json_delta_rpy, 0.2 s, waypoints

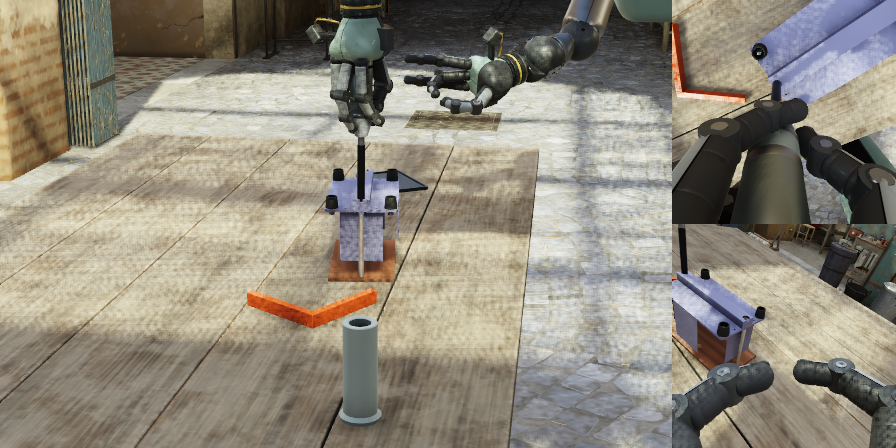R 395 -226 222, 75 62 -23, 66 -66 36, 12, tips 0 -16 129, 23 102 129, 0 14 131, -23 103 129. L 466 91 252, -3 -2 -100, -50 -87 3, 24, tips 0 15 144, 23 6 143, 0 -27 149, -23 7 143. Camera 193 1647 568, 19 -94 -29, -98 -20 -1

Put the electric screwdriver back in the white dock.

{"right": {"position": {"x": -0.1, "y": 0.6, "z": -0.2}, "thumb": {"thumb_x": 0.0, "thumb_y": 0.1, "thumb_z": 0.0}, "index": {"index_x": 0.0, "index_y": 0.2, "index_z": -0.2}, "middle": {"middle_x": 0.0, "middle_y": 0.9, "middle_z": 0.0}, "ring": {"ring_x": 0.0, "ring_y": 0.6, "ring_z": 0.5}}, "left": {"position": {"x": 0.8, "y": 0.5, "z": 2.9}, "rotation": {"roll": 0.3, "pitch": -0.1, "yaw": 0.0}, "grip": 0.07, "thumb": {"thumb_x": 0.0, "thumb_y": -19.9, "thumb_z": -9.9}, "index": {"index_x": 0.0, "index_y": 0.8, "index_z": -0.7}, "middle": {"middle_x": 0.0, "middle_y": 24.5, "middle_z": -7.6}, "ring": {"ring_x": 0.0, "ring_y": 1.3, "ring_z": -0.6}}}
